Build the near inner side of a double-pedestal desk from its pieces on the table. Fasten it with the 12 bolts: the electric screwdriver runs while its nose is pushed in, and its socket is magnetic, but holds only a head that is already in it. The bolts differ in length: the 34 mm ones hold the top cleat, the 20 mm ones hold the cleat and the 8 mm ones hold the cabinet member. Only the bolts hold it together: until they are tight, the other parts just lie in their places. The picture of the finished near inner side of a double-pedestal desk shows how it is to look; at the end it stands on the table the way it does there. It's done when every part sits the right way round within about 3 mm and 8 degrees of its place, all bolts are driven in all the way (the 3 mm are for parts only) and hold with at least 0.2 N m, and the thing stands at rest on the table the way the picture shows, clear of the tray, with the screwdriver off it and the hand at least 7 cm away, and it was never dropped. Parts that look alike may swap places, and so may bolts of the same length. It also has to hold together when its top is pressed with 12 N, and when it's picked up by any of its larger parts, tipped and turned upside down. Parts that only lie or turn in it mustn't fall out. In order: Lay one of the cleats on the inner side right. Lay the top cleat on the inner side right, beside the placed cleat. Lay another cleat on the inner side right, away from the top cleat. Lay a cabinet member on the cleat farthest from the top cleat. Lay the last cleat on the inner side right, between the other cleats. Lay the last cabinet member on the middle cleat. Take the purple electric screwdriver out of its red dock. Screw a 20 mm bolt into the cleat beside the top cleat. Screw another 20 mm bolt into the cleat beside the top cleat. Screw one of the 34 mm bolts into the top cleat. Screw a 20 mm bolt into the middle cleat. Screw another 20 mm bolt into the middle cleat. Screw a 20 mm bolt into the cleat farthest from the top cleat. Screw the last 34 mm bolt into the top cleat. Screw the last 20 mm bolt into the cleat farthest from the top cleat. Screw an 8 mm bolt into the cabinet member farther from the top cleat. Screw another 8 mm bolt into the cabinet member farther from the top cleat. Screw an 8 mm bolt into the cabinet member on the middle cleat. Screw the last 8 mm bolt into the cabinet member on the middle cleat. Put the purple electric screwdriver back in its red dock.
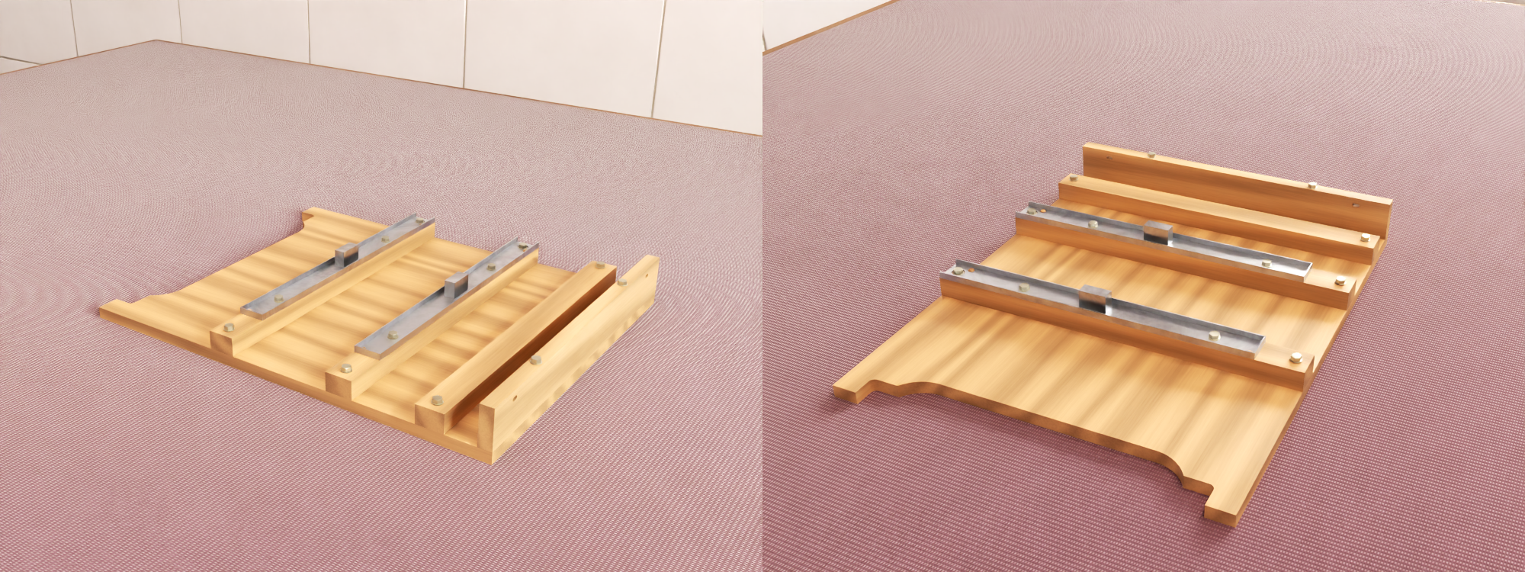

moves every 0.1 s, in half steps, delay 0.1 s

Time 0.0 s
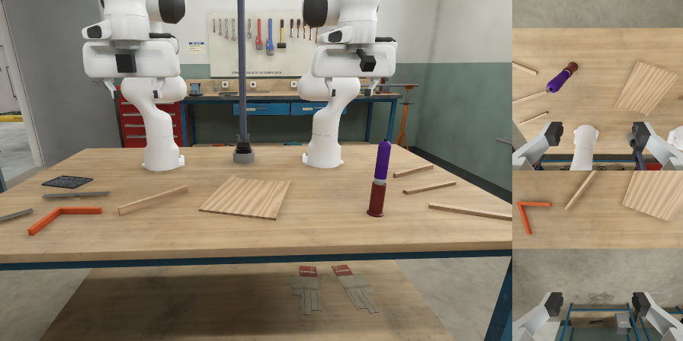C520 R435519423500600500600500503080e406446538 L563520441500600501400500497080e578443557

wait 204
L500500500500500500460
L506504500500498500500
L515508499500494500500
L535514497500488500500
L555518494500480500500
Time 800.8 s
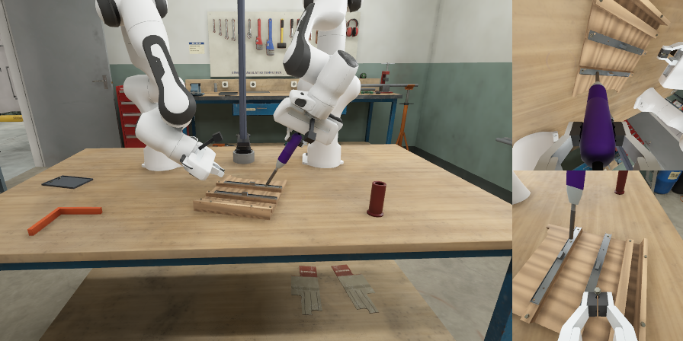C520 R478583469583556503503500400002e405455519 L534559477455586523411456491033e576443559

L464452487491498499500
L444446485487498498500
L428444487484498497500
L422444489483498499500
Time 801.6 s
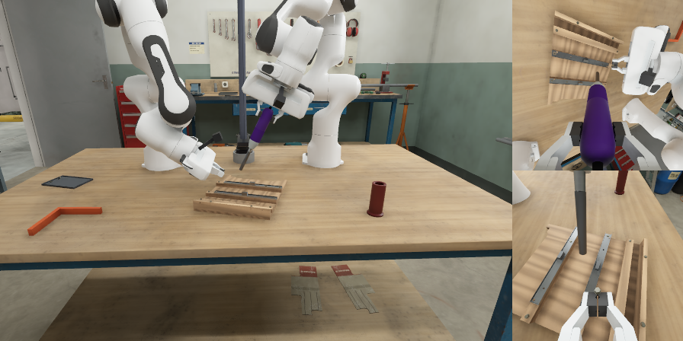C520 R478583469583556503503500400002e405455519 L507537472458591503409458496033e574442569

L459470491492498501500
L475482494494498500500
L490490497
hold
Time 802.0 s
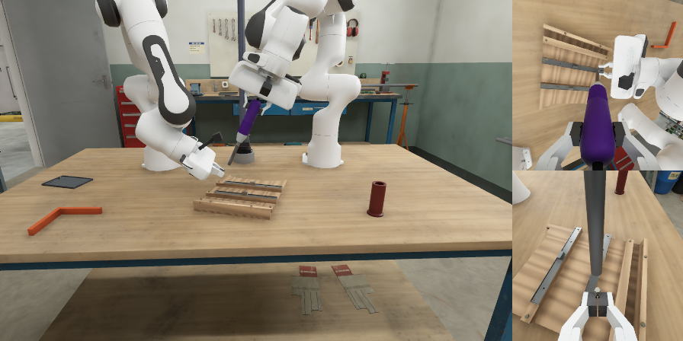C520 R478583469583556503503500400002e405455519 L501533471458591499409458497033e573442569

L502498499
hold
hold
L500498500
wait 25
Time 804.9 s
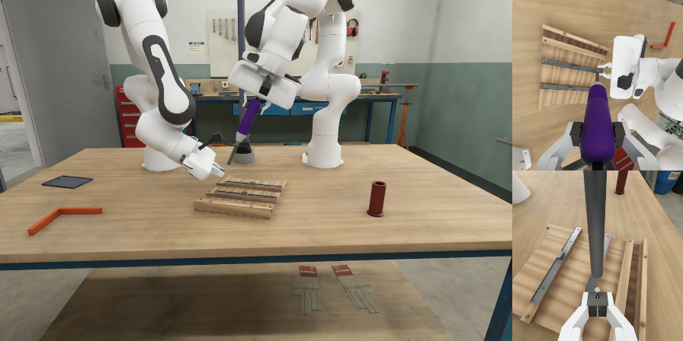C520 R478583469583556503503500400002e405455519 L501533471458591499409458497033e573442569

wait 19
R502500499500500500505
R504498501
R506494500
R508490499
R509488501
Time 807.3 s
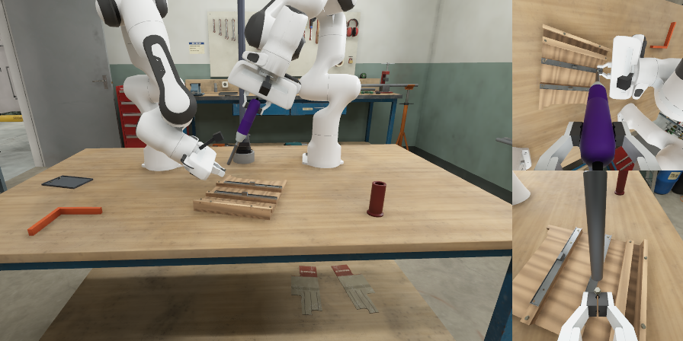C520 R479582469583556503503500400002e405455519 L501533471458591499409458497033e573442569

R509486501
R509486501
R507486502
R504488501
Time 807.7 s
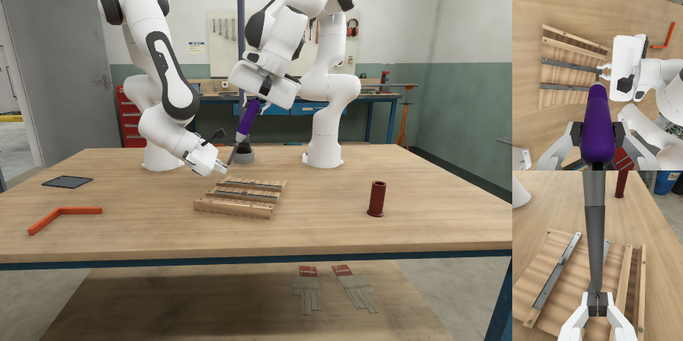C520 R480580469583556503503500400002e406454521 L501533471458591499409458497033e573442569

R504488499
R506490500
R507490502
R504492501
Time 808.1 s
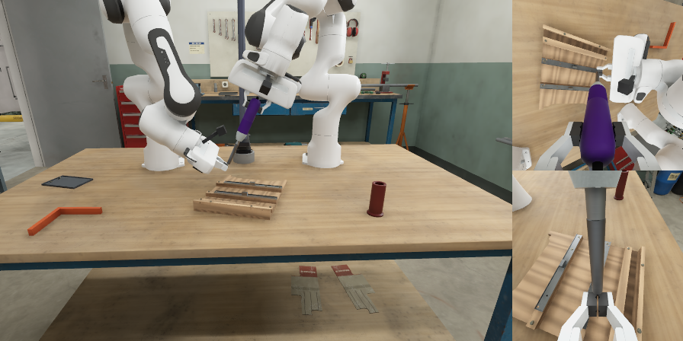C520 R481578469583556503503500400002e407453523 L501532470458591499409458497033e573442569

hold
R504494501
R504496501
R503498501
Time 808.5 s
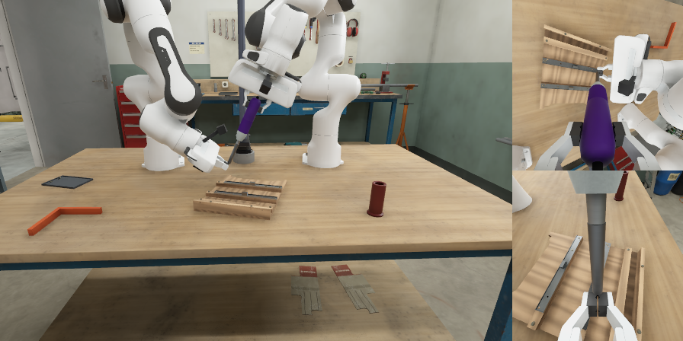C520 R481577470583556503503500400002e407452524 L501532470459591499409459496033e573442569

R500502500
R500502500
R500502500
R500502500
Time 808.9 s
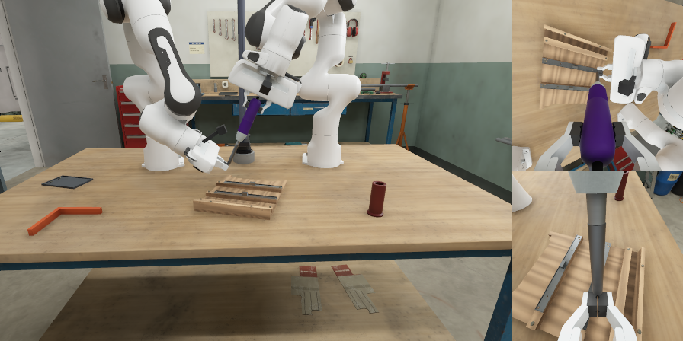C520 R481577470583556503503500400001e407453523 L501533470459591499409459497033e573442569

hold
hold
hold
hold
Re518496509
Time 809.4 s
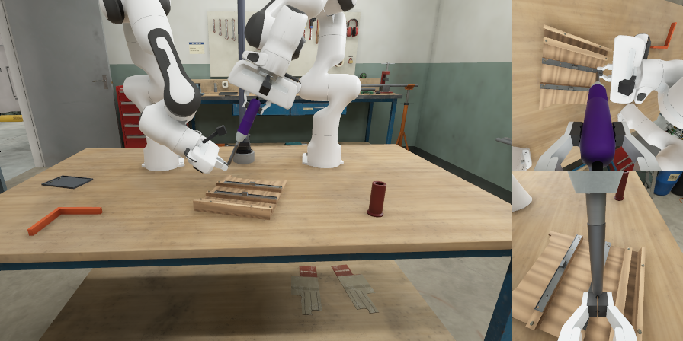C520 R481578470583556503503500400001e406453523 L501533471459591498409459497033e573442569

hold
hold
hold
hold
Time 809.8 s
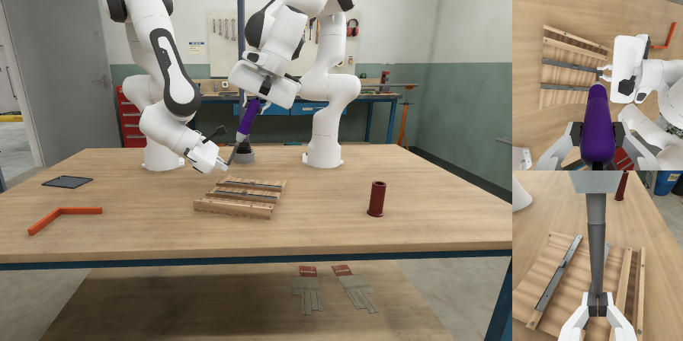C520 R481578470583556503503500400001e409453524 L501533471459591498409459497033e573442569

hold
hold
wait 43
R502500499500500500514
R502500499500500500508
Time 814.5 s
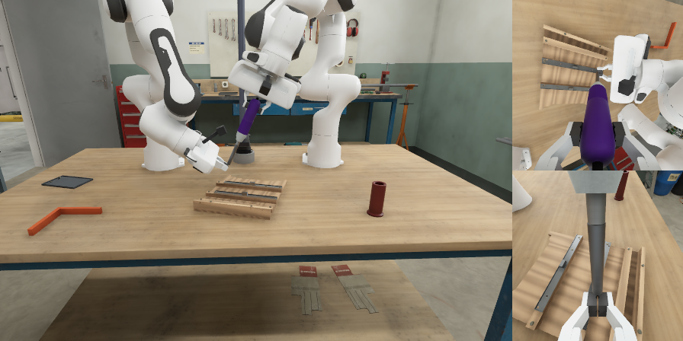C520 R481578470583556503503500400001e409453524 L501533471459591498409459497033e573442569

hold
hold
hold
L500498500
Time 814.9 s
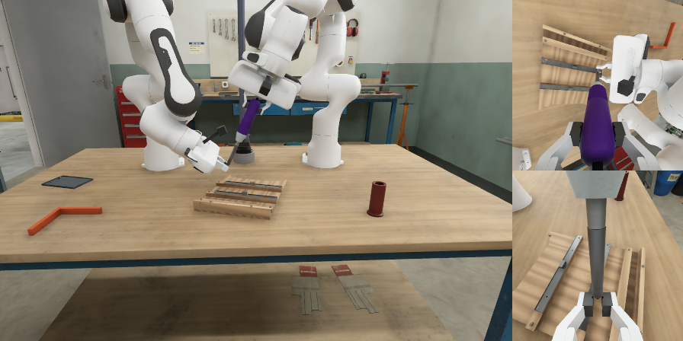C520 R481578470583556503503500400010e409453524 L501533471458591498409458497033e573442569

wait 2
R498500501
R496498501
R494496500
R489490499
R478486499
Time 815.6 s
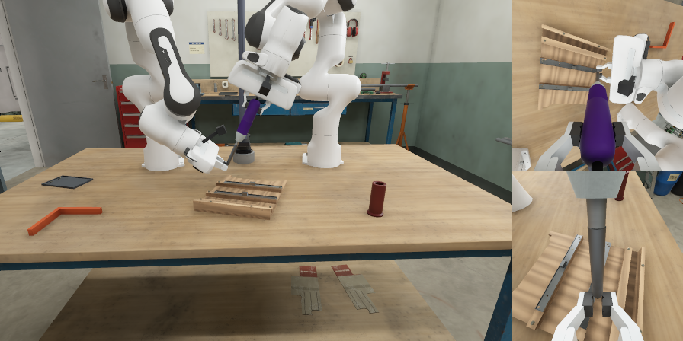C520 R481577470583556503503500400010e409452525 L501533470458591499410458497033e573442569

R466484499497498503500
R453486497496496506500 L498502505501502496500
R438492498491494510500 L487506517499500492500
R423502497486490513500 L477514531500500487500
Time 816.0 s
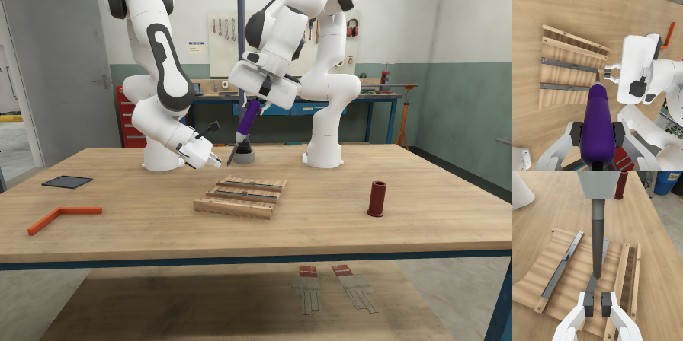C520 R474574469582558503505499400009e408450530 L501533471459591499409459497033e573442569

R410508497483486518500 L466520548501500478500
R401514496482482521500 L456528562501502472500
R397518495480482522500 L448532571500502470500
R396520498482482521500 L448536571502500470500
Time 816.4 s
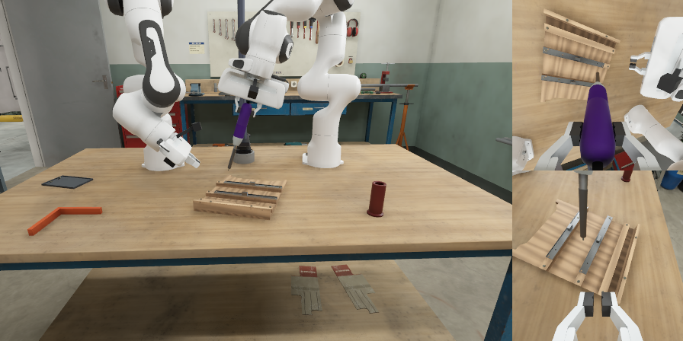C520 R456576469574567503515488402009e405447535 L494538480473596499404473497033e571443570

R396518504484484522500 L452534565501500472500
R396514510486484522500 L460532556500502477500
R397514514486484520500 L470528542501502485500
R397514514487482519500 L480524528503502490500
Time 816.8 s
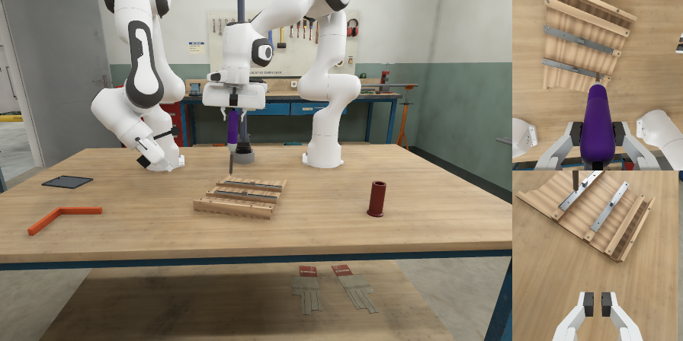C520 R432579470562579502531478407009e402446539 L483546494496600499400496497033e566443565

R398514516489482518500 L492516513502500495500
R398512518489484518500 L498510505
R397512520489484517500
R395512519491484518500
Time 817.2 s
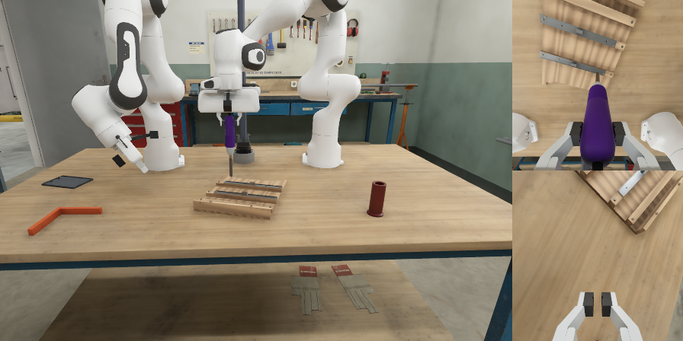C520 R410582473551586502545475414009e398445542 L482550497499600501400500497033e565444563

R393516522493484517500
R394516524491484518500
R395516527491484518500
R398514530493484517500
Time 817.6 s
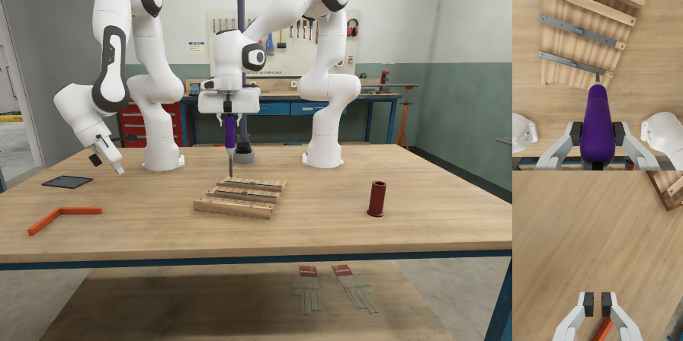C520 R388585478541591502558476422009e394445542 L482550497499600501400499497033e565444563

R402512536495484516500 L500498500499500498500
R403510537495484516500
R404510539495482516500
R402512540495482516500
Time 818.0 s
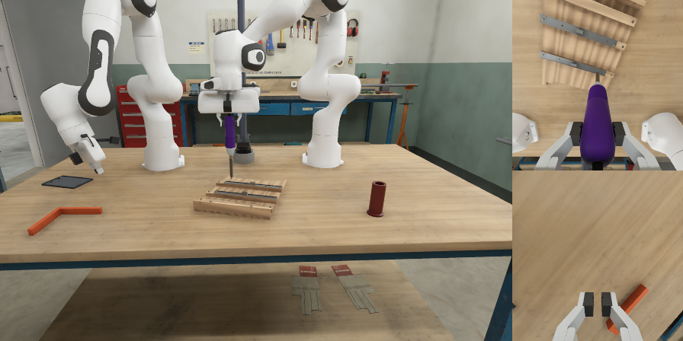C520 R370587484532595502568479430009e391445543 L482550497500600500400500497033e565444563

R400514542495482516500
R398514543496482518500
R403516544496482518500
R406516547496482518500
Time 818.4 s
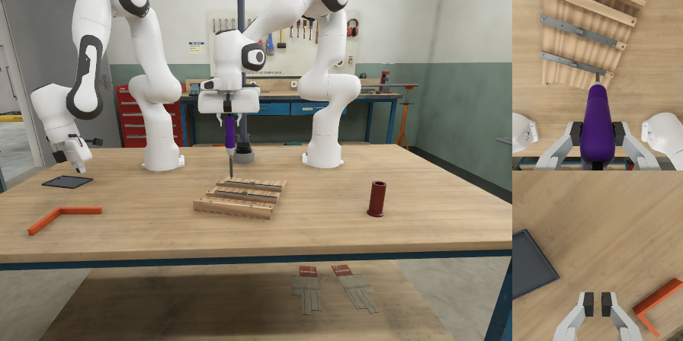C520 R349589493520598502579485441009e385446543 L482550497500600500400500497033e565444563

R409516554496480520500
R410516558499478522500
R413518561499478522500
R418518562499476522500
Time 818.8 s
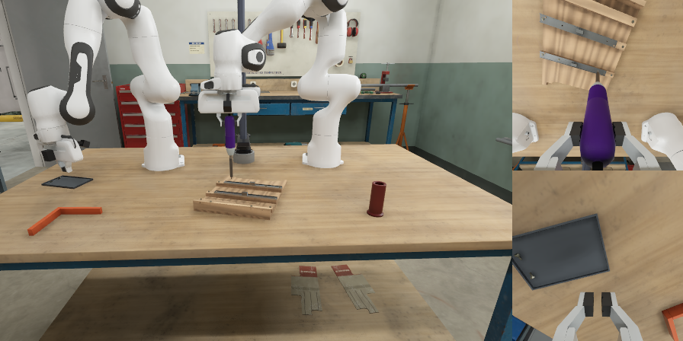C520 R330592504507600502589494454009e379448542 L482550497500600500400500497033e565444563

R422520563499476522500e455516498
R432522555501478521500
R449526543501484516500
R465526527500490513500
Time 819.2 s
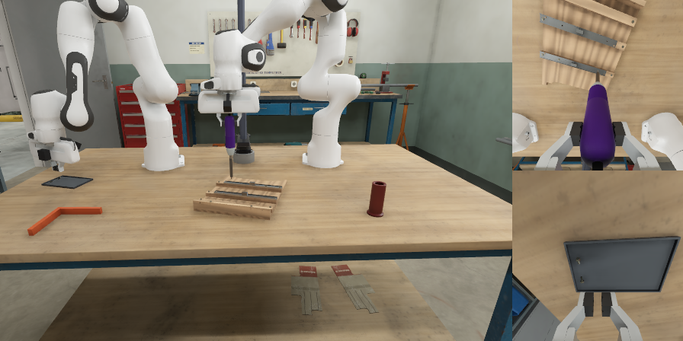C520 R313597517491600501595509472009e368452540 L482550497500600500400500497033e565444563

R482522515500496506500
R493514504
hold
R500502500
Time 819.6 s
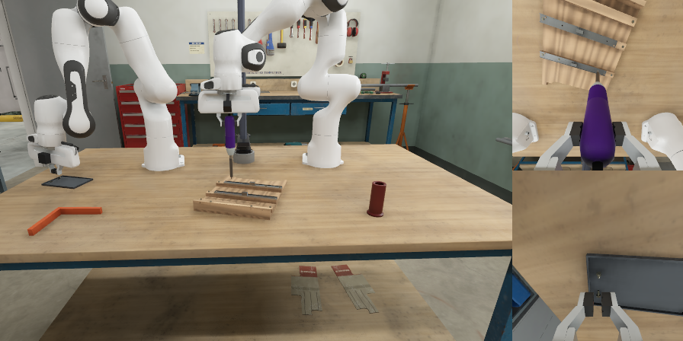C520 R309600520488599501596512475009e364455538 L482550497500600500400500497033e565444563

hold
hold
hold
hold
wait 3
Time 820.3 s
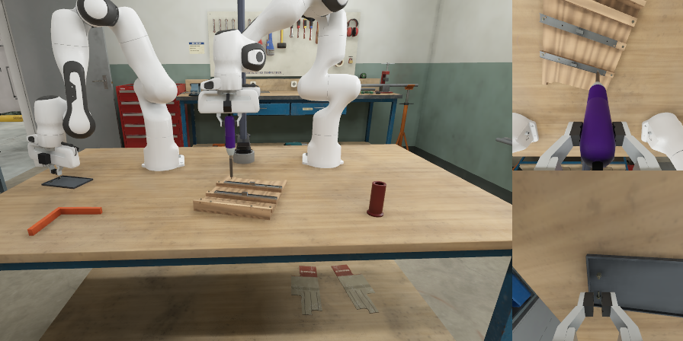C520 R310600520487599501596513474009e364455538 L482550497500600500400500497033e565444562

hold
hold
hold
hold
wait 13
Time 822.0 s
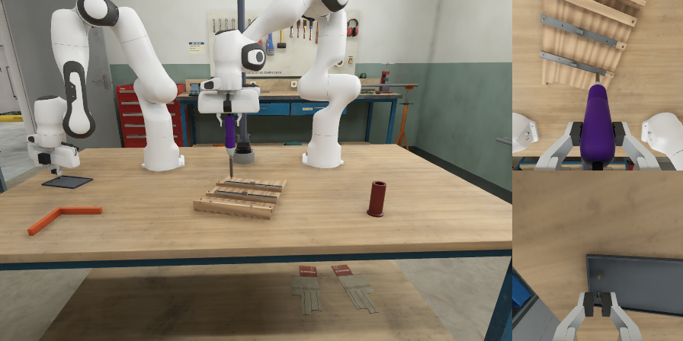C520 R310600520487599501596513474009e364455538 L482550497500600500400500497033e565444562

hold
hold
hold
hold
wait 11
